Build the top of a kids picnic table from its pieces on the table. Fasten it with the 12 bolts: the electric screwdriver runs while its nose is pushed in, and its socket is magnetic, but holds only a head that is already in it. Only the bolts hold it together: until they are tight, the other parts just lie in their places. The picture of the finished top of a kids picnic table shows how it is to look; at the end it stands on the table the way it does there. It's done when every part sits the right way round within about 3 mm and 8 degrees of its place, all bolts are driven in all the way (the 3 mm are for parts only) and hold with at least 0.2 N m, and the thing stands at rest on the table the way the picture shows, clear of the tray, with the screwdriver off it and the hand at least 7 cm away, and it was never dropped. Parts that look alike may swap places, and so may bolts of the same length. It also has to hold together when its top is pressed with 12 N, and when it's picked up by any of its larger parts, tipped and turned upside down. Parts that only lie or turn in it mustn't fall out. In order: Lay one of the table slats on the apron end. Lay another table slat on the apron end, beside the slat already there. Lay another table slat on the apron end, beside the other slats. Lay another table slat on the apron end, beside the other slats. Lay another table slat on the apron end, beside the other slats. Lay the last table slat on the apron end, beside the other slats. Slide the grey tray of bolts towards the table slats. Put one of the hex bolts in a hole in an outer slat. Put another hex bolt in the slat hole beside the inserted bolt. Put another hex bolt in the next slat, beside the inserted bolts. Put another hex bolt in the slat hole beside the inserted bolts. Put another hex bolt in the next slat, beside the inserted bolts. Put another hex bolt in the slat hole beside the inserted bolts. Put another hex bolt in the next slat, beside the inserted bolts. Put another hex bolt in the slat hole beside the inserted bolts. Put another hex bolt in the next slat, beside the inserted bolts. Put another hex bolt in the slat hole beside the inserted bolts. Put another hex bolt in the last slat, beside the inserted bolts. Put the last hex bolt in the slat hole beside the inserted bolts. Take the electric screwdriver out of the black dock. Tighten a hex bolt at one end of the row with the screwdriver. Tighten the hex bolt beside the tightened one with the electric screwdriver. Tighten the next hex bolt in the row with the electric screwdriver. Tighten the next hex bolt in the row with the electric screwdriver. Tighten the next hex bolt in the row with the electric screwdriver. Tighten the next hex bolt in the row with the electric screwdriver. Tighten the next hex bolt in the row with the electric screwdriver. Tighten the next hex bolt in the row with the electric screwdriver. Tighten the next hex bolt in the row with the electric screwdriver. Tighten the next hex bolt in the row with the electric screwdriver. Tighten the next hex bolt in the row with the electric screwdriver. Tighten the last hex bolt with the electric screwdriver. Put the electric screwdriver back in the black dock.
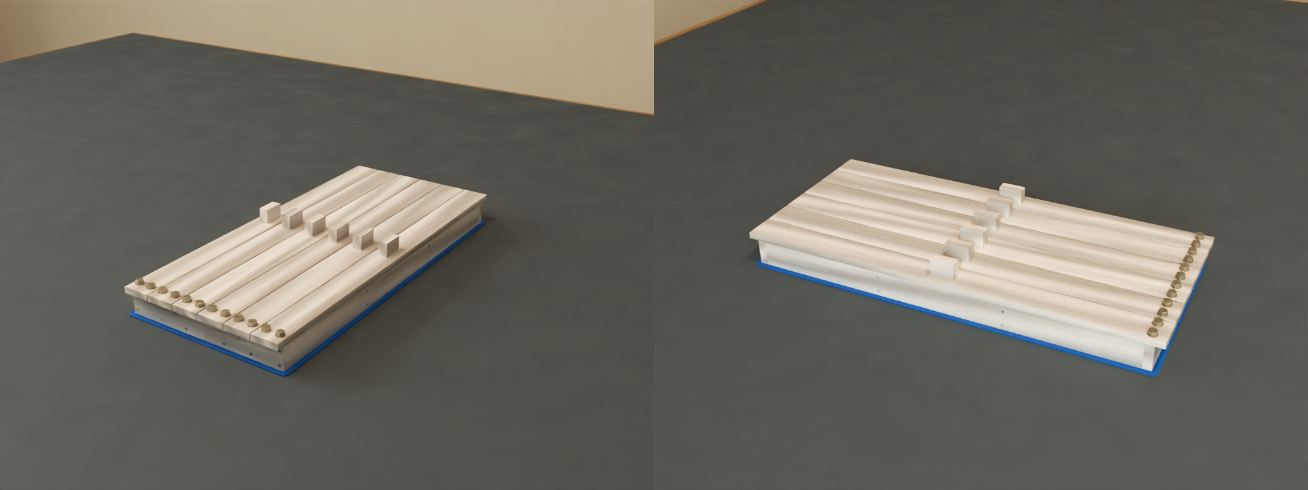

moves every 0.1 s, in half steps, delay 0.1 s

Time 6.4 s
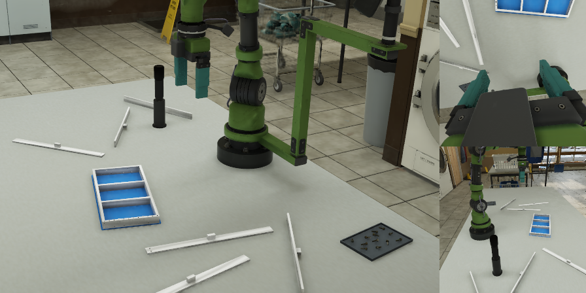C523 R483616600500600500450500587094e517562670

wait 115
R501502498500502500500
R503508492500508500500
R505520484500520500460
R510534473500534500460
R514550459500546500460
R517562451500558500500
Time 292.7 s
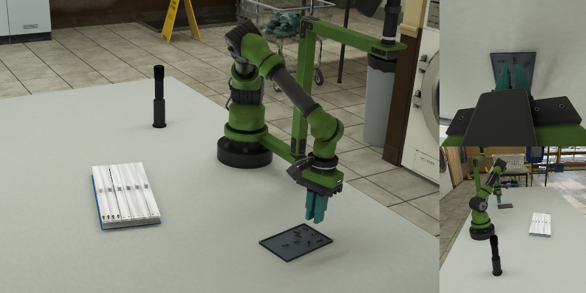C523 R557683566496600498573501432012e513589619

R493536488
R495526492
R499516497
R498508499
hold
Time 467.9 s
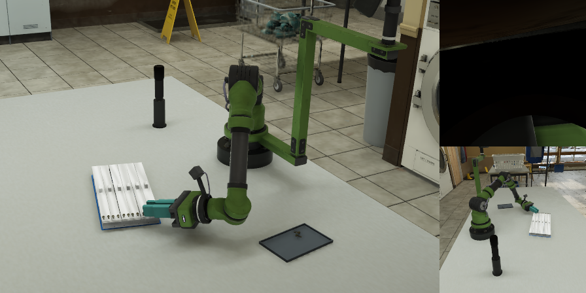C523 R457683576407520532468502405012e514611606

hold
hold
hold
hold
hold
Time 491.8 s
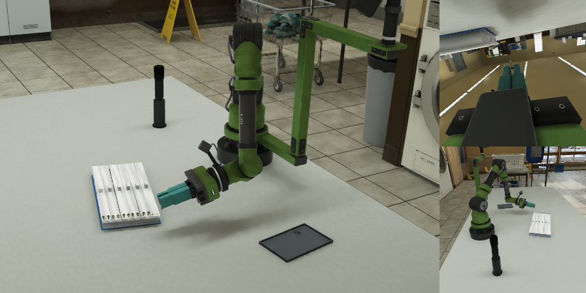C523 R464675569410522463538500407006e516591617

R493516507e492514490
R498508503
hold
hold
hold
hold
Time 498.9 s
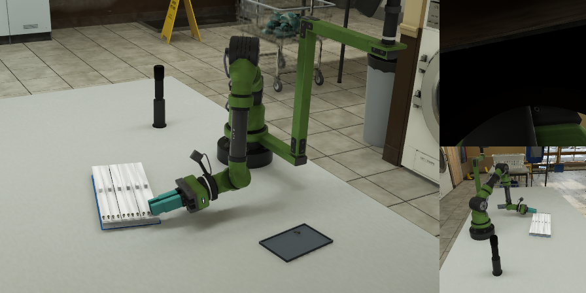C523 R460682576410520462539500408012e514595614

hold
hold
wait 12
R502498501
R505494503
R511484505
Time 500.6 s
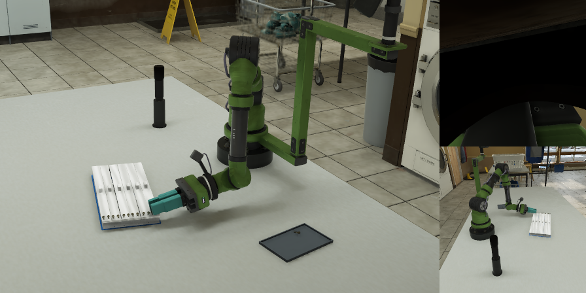C523 R460682576410520462539500408012e514594615

R520472506497502498500
R526460505489504491500
R529454502480506483500
R533454500470510473500
R538458496462514464500
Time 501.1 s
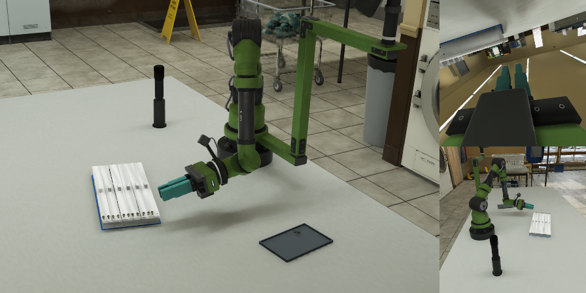C523 R467672577411524462535486407012e515586621

R540462493455518459500
R543464492453522458500
R543464492455524459500
R543466492456526458500
R543470492456530458500
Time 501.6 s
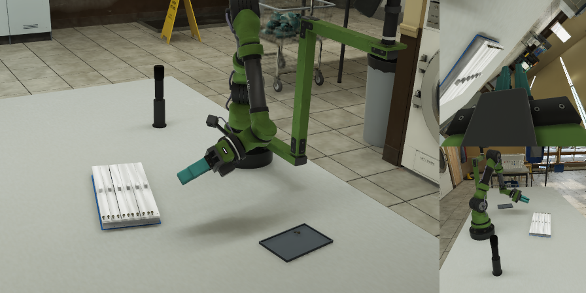C523 R480661575418545465497436423012e514572639

R545478493458532459500
R545486493459534460500e494490520
R543492492461536461500
R542498494463538462500
R544500495463540462500
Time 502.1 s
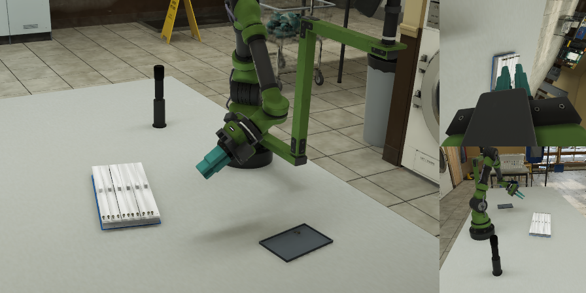C523 R491657574427561470453423456012e513569644

R544500495464542463500
R545502493466544464500
R545502493467546462500
R545502493469546463500
R546502494472548466500
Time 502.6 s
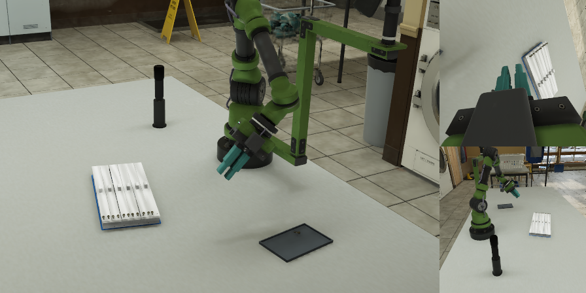C523 R503658572440577475420441509012e513569645

R546504494475552465500
R546504494477552466500
R546506494477554469500
R546506494480556468500
R546506494482556469500
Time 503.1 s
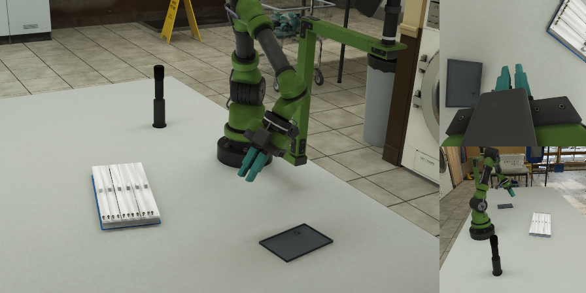C523 R518659570458589483427478565012e513571642

R545508493483556470500
R545516493485558471500
R546524494488560471500e490516475
R546532494491560473500
R545536493493562474500
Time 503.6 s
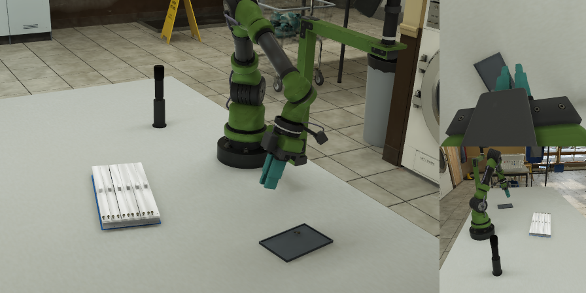C523 R531664569476597491472503596012e512574636

R546538494495562475500
R546540494499562476500
R545540493501562477500
R541540495501556479500
R534538495502546485500
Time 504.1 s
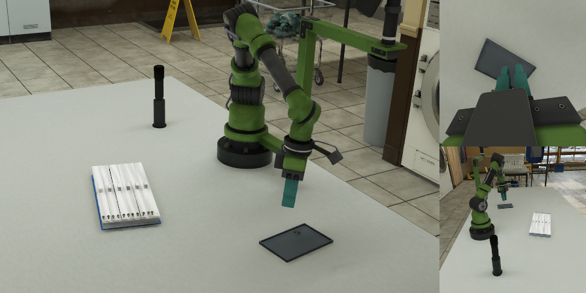C523 R543675567495600498531503595012e512581627

R525532497502532489500
R514522497500518493500
R507514500500508496500
R502506501
R500502500500500500500
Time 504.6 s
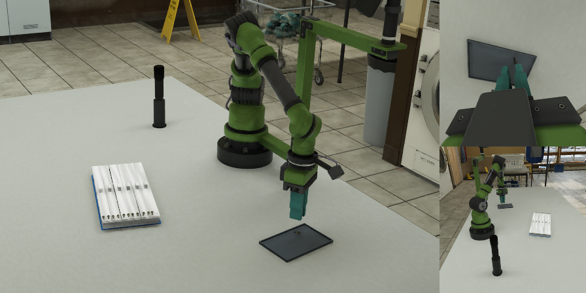C523 R547681567501600500546500589012e512584624

hold
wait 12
R503508499
R508518498
R515530495
R518540495e505524477
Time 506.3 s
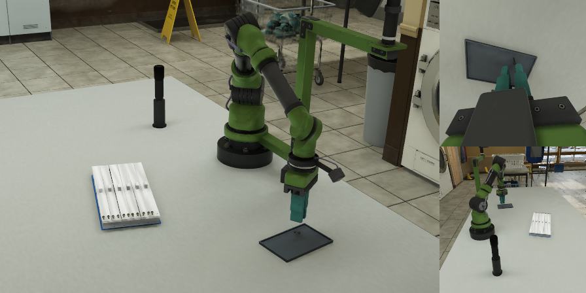C523 R548684566500600500546500589012e514586622

R515540495
R511532498498498499500
R504520498
R500512500
hold
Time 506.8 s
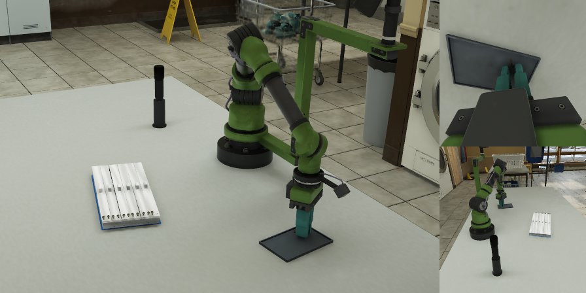C523 R551692565501600499546500589012e514590618

hold
hold
R500500500500500500488
hold
hold
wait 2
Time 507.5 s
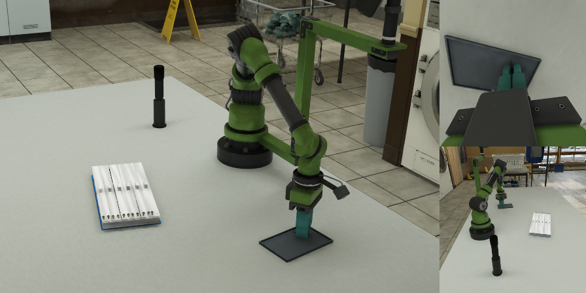C523 R551692565501600499546500589006e514590618

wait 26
R500498500
R500492500
R500484500
R493474500502492504500
R483468501503484507500
R470468502504472512500
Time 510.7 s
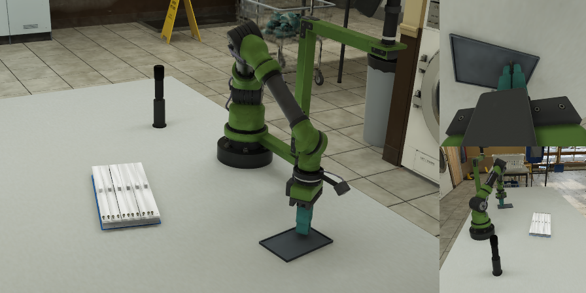C523 R550688566499600500542500591006e514588620

R459470505508458517500
R450476504513448520500
R441484503516442520500
R440486504520440520500e493506496
R440486502523442520500
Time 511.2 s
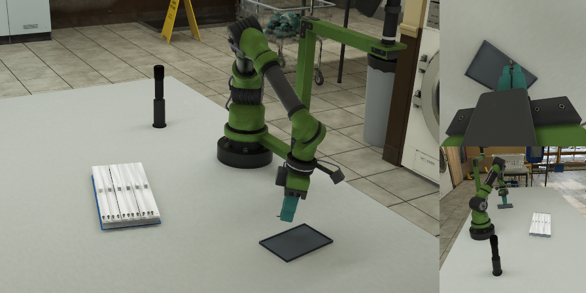C523 R537681566481598506498493600006e514586621

R441486503524442518500
R443486504527442517500
R443488504530442517500
R440492504532444516500
R441492503535444515500
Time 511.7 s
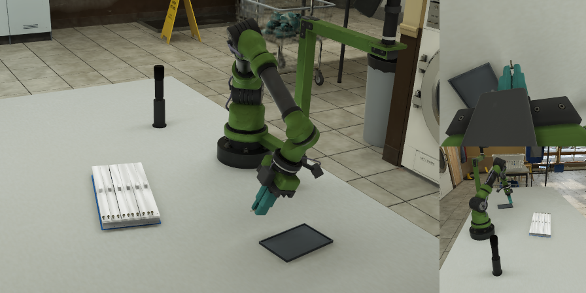C523 R522678567462591513453468583006e514587620

R443490504538446515500
R442490506541448514500
R440490504542450513500
R441492503545452512500
R441494503547454511500
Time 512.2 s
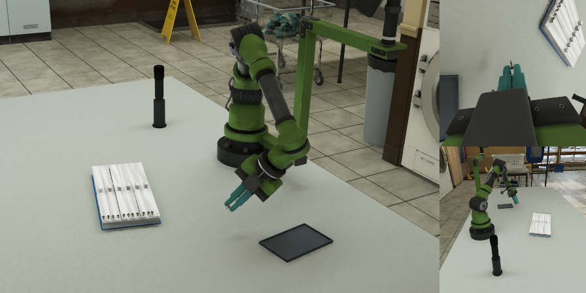C523 R506675568441579520429438534006e516589618

R443494504548456510500
R443494504551458509500
R443494504554460508500
R443494504555462507500e499518487
R444494502557466508500e486522484
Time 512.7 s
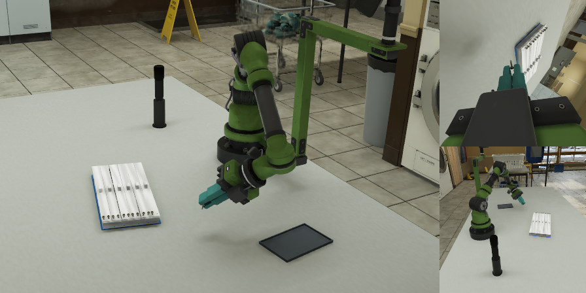C523 R489674569425561526434431471006e517593615

R444496502557468508500
R444500502558470506500
R444500502561472506500
R444500502563476505500e495530482
R447500502562478504500e485532483
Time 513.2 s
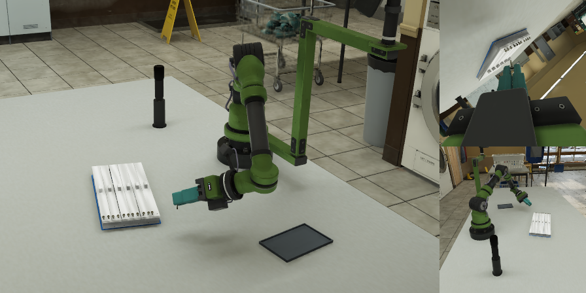C523 R472673570412538530456463418006e516601610

R452506505557484503500
R458512506550488503500
R472518506536490504500
R484520506522494502500
R493518507512498500500
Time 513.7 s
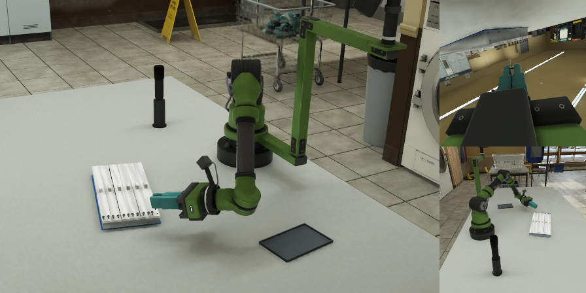C523 R461675571408521532467500405006e515608607

R500514504
R502510504
hold
hold
hold
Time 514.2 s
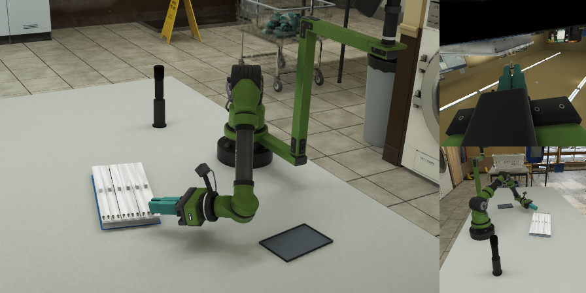C523 R461678572407519532468505405006e515610606

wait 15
R501500503
R502502508
R504504509
R504504509
R504504509
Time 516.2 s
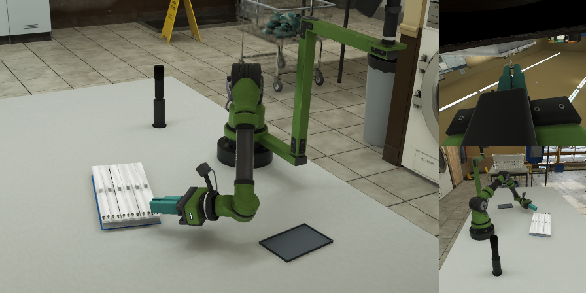C523 R461679574407519532468505405006e515609606

R504502509
R504502509
R504504509
R502504508
R502502508
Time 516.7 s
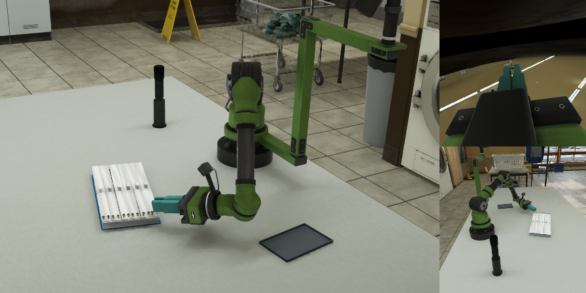C523 R462680576407519532468505405006e515608606

R501502506
R501504503
hold
R500502500
R500502500
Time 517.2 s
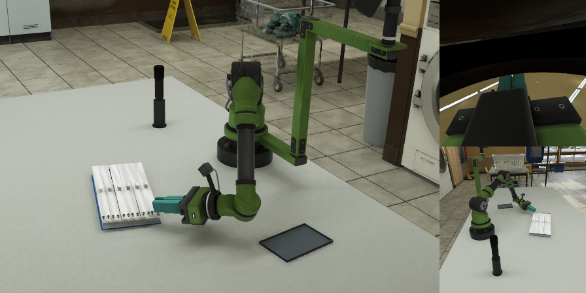C523 R462681577407519532468505405006e515608607

R500502500
R500504500
hold
R500502500
R500502500
R500504500
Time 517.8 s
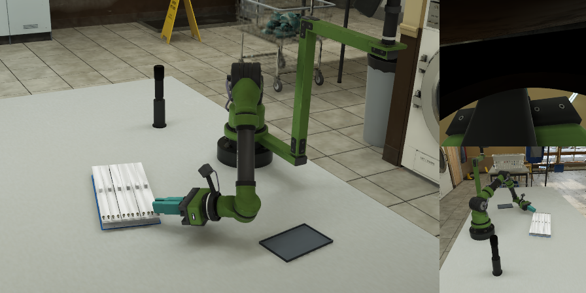C523 R462681577407519532468505405006e515609606

R500504500
R499504502
R499504502
hold
hold
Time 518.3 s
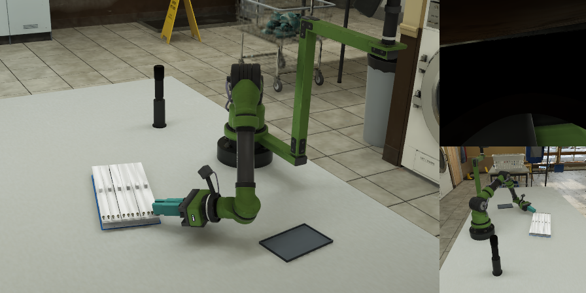C523 R462682577407519532468505405006e515610606

R500500500
hold
hold
hold
hold
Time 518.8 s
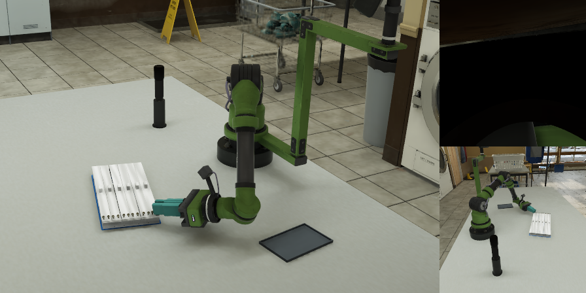C523 R462682577407519532468505405006e515610606

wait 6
R500500500500500500514
R500500500500500500506
hold
hold
hold
hold
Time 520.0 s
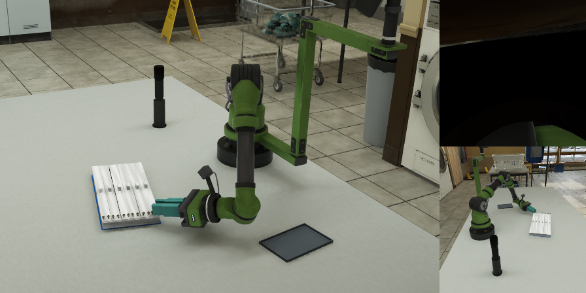C523 R462682577407519532468505405012e515610606

hold
hold
hold
hold
hold
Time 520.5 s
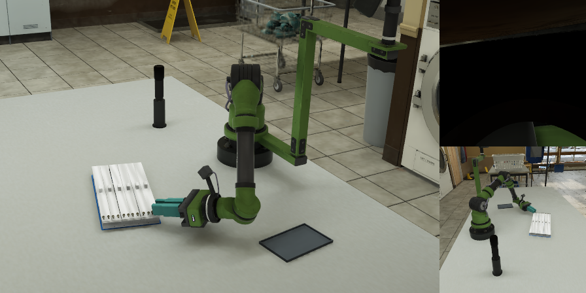C523 R462682577407519532468505405012e515610606

hold
hold
hold
hold
hold
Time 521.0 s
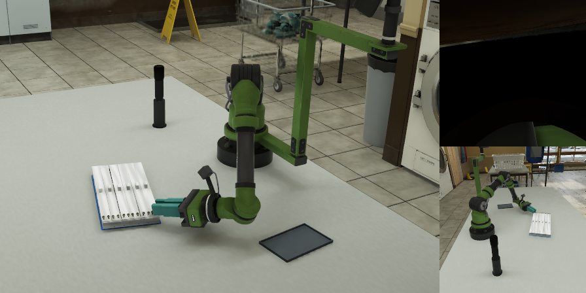C523 R462682577407519532468505405012e515610606

hold
hold
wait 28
R504496498
R509488496
R514478497496500500500e500482507
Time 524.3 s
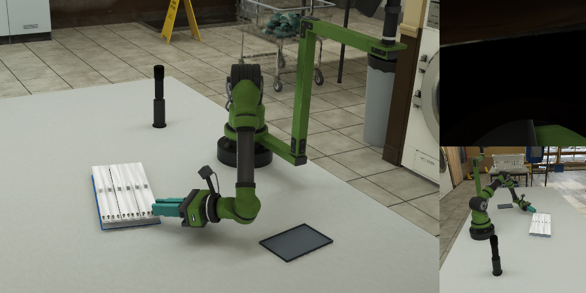C523 R463682577407519532468505405012e515610606

R511470502490502501540
R500466512480504501540
R489468524468508501540
R475474536456514502540
R464480546446518503533
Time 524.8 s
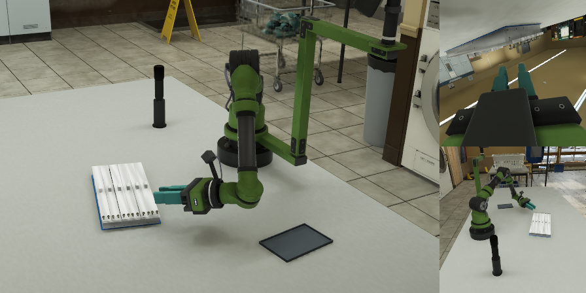C523 R463674580409525532464486408036e511598613

R459484550440520504500
R458486551438522503500
R457488553438526503500e450456556
R457488553440528504500
R457488553443528504500
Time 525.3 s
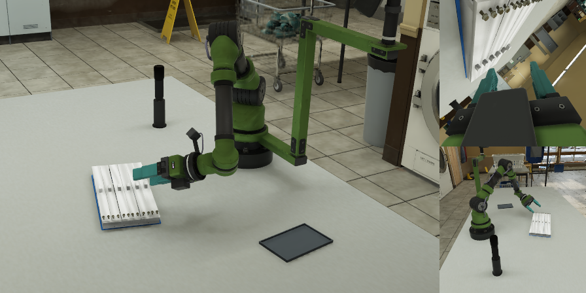C523 R452670593414539532450443435062e501587624

R458486551443530504500
R458486551443534504500
R459488552444536502500
R463488555446536503500
R467488555447538504500
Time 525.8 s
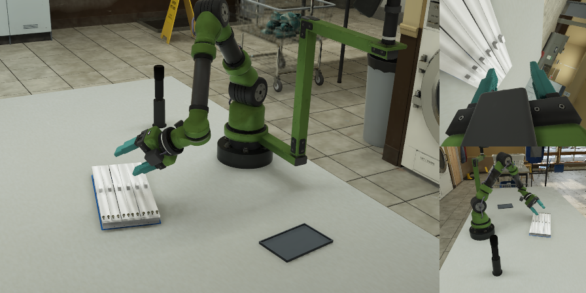C523 R440666608422554531441420491062e493577641

R472490555448540503500
R475490558450542501500
R475490558451544502500
R475490558453544503500
R477490559454546501500
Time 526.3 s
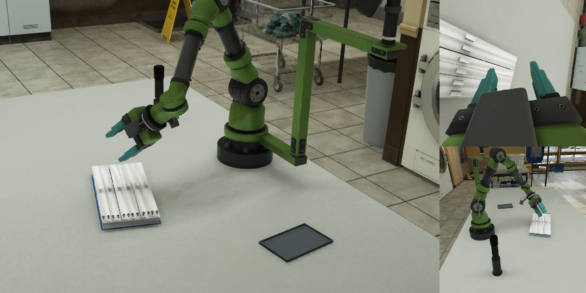C523 R431663625434569529454432557062e495568659

R478490557455548500500
R478490557458548499500
R478490557460550500500
R478490557461552501500
R479488555462552500500
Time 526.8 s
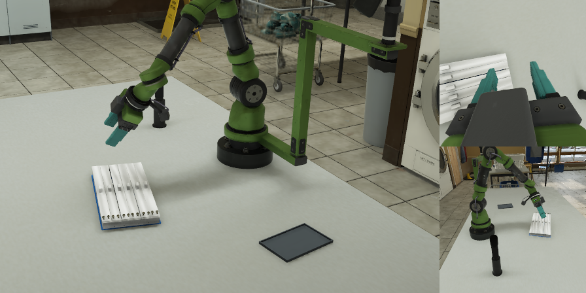C523 R425660641447581526492464593062e500565668

R482488557465554499500
R487490561468556498500
R492490561468556498500
R494490561469556497500
R498492563472558496500
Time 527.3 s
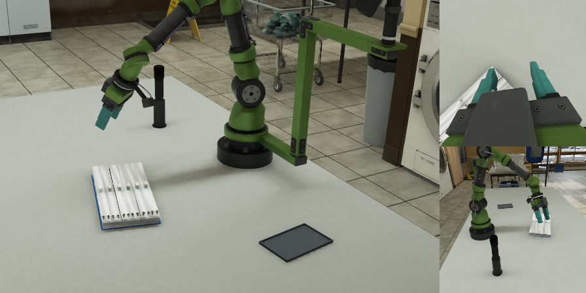C523 R421658656460589523537493593062e502564673

R498494563474558495500
R496494562476560497500
R498494563479560496500
R498492563480560494500
R497490560483558494500
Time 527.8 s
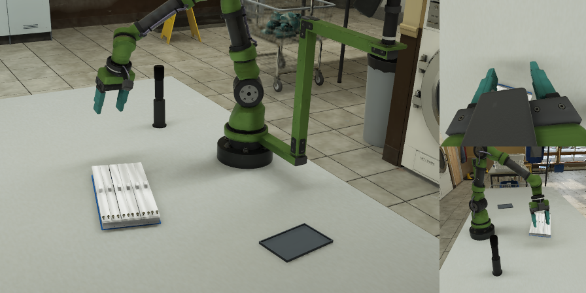C523 R420655675477596518585511552062e501564677

R498492558485556493500e483506520
R501494558487556494500
R502494556489554495500
R503494552492552495500
R505494551493550493500
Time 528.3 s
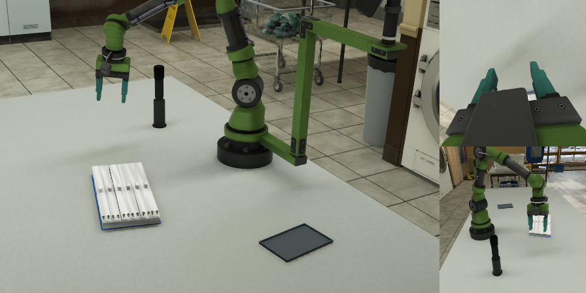C523 R420653691491599513600509499062e496566681

R506496549493546493500
R508496548495544492500
R510496547497544493500
R510496544497542493500
R511496543498540492500
